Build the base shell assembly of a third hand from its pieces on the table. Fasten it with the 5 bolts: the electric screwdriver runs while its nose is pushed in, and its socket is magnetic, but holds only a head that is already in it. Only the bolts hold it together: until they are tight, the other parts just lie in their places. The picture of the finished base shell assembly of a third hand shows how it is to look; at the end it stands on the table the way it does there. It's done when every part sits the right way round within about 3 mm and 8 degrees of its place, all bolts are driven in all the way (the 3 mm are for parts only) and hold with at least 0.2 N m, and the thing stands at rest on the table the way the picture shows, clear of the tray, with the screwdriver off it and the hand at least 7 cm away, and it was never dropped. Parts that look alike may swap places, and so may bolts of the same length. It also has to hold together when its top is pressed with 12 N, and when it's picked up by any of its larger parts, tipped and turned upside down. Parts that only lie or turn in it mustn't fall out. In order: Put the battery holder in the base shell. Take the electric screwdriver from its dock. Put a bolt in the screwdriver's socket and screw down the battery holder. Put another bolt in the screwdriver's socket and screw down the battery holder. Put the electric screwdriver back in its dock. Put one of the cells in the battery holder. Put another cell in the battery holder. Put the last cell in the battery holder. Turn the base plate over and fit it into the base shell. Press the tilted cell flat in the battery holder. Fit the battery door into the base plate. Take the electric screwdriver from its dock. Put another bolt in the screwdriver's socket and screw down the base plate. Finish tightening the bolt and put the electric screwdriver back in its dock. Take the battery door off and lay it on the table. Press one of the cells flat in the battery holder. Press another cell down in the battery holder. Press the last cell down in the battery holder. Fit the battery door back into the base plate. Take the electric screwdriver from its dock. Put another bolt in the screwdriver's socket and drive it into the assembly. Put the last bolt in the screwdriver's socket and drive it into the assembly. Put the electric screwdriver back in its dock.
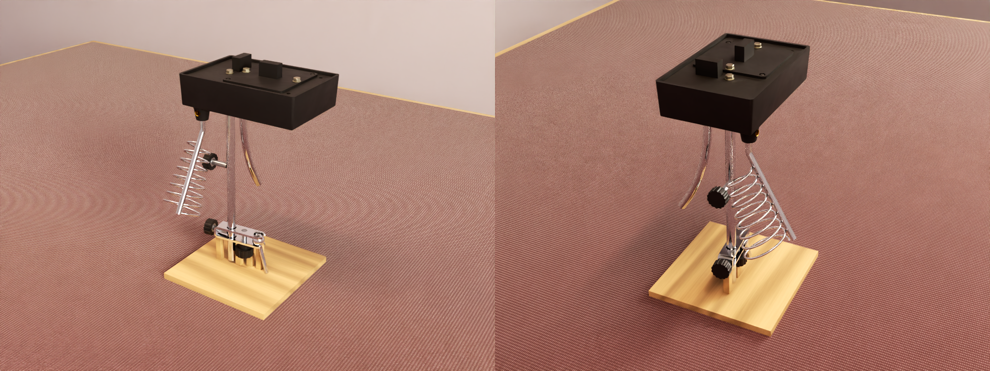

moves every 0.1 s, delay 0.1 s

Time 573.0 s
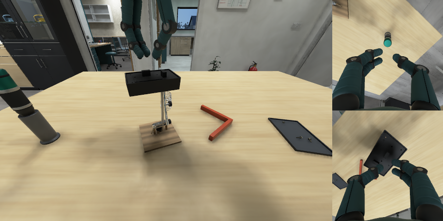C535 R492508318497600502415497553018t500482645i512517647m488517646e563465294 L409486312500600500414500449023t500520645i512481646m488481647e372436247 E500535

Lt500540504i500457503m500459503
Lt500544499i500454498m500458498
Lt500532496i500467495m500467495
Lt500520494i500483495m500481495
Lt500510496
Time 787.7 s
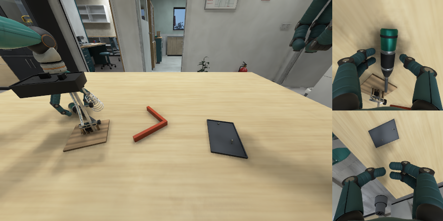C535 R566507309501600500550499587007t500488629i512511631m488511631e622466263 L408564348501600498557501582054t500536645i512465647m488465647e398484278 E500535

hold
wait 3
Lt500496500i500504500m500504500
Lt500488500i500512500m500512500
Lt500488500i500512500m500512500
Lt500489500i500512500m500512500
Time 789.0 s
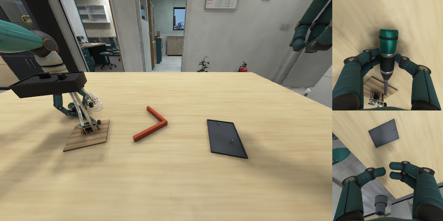C535 R566507309501600500550500587007t500488629i512511631m488511631e622466263 L408566348501600499557500582028t500522645i512478646m488478646e399485278 E500535

hold
Lt500478491
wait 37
L499499500
L495497501
L489495501500501500500
L483492501500505500500
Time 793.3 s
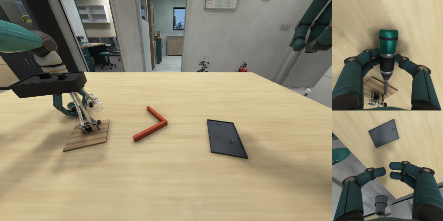C535 R566507309501600500550500587007t500488629i512511631m488511631e622466263 L407566348501600499557501582028t500522645i512478646m488478646e399485278 E500535

L479490499500509499500
L477489497500514499500
L475490495500517500500
L476488493500518500500
L478485492500519500500e485488492
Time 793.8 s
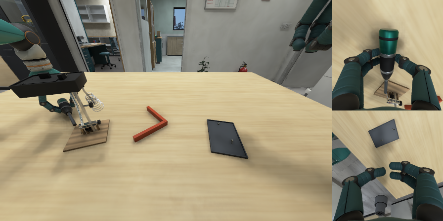C535 R566507309501600500550499587007t500488629i512511631m488511631e622466263 L395561347501600498573500569028t500522645i512478646m488478646e395483276 E500535

L481482491500519500500
L482480491500519500500
L482478491500519500500
L483476491499519500500
L486469491499518500500
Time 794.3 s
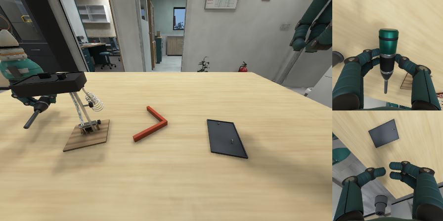C535 R566507309501600500550500587007t500488629i512511631m488511631e622466263 L384552343500600498592500539028t500522645i512478646m488478646e386476271 E500535

L489462491500515500500
L493457491500513500500
L495456491499512500500
L496456493499512500500e493477492
L496456493500511499500
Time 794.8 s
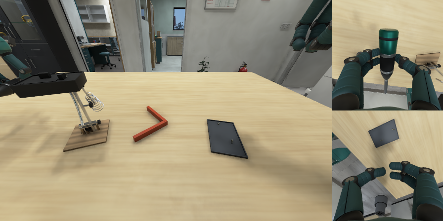C535 R566507309501600500550499587007t500488629i512511631m488511631e622466263 L379531338499600498599501511028t500522645i512478646m488478646e379466265 E500535

L498456492500510499500i500517495
L499455492500509500500
L501455490499506500500
L502454488499504500500
L505454487e498479490
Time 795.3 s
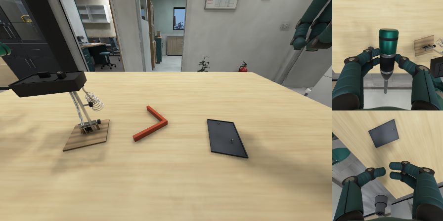C535 R566507309501600500550499587007t500488629i512511631m488511631e622466263 L377507333500600498600500493028t500522645i512478646m488478646e376455260 E500535

L505455486
L505462488t500479492
L505474491
L503486495
L501494499
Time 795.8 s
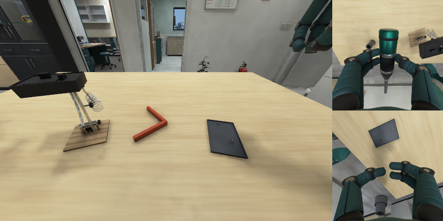C535 R566507309501600500550500587007t500488629i512511631m488511631e622466263 L380487327499600498600500491028t500522645i512478646m488478646e375447256 E500535

Li500516495m500517494
L500499500
Lt500479492i500515495
hold
hold
Lm500516494
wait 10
B500502500
B499505500
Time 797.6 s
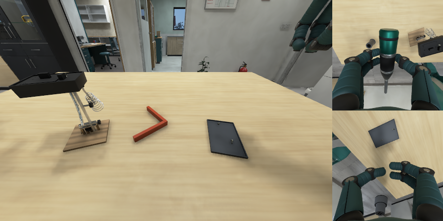C535 R566507309501600500550500587007t500488629i512511631m488511631e622466263 L380485326500600498600500491028t500523645i512478646m488478646e375446256 E500535

B498509500
B498512500
B498516500
B497519500
B496522500
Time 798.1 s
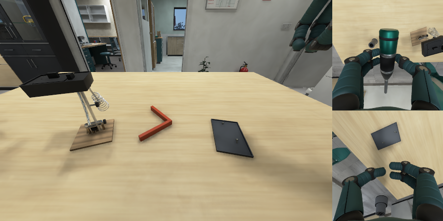C535 R566507309501600500550500587007t500488629i512511631m488511631e621466263 L380485326499600498600500491028t500523645i512478646m488478646e374446256 E500535

B496525500
B496528499
B495531499
B495533500
B494534500
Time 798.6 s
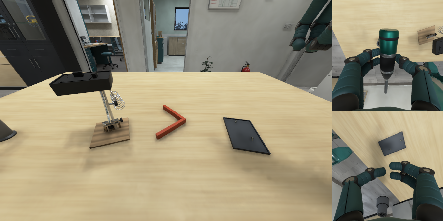C535 R566507309501600500550500587007t500488629i512511631m488511631e622466263 L380485326499600498600500491028t500523645i512478646m488478646e375446256 E500535

B494536500
B494537500
B494538500
B494538499
B494538499
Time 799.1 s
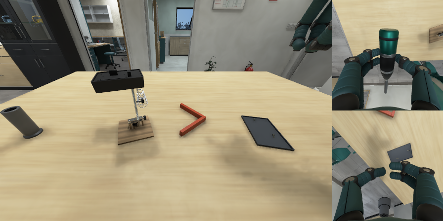C535 R566507309501600500550500587007t500488629i512511631m488511631e622466263 L380485326500600498600500491028t500523645i512478646m488478646e375446256 E500535

B494538500
B494537500
B494536500
B494535500
B495533500
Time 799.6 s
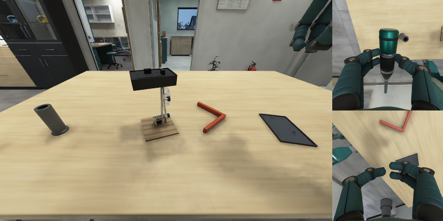C535 R566507309501600500550499587007t500488629i512511631m488511631e620466263 L380485326500600498600500491028t500523645i512478646m488478646e373446255 E500535

B495531499
B495529499
B496526500
B497523500
B497520500
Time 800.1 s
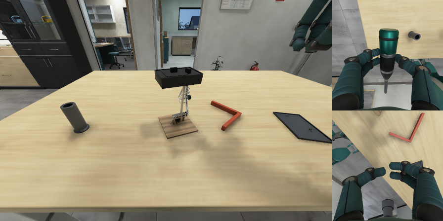C535 R566507309501600500550499587007t500488629i512511631m488511631e620466263 L380485326500600498600500491028t500523645i512478646m488478646e374446256 E500535

B497517500
B498513500
B498509500
B499506500
hold
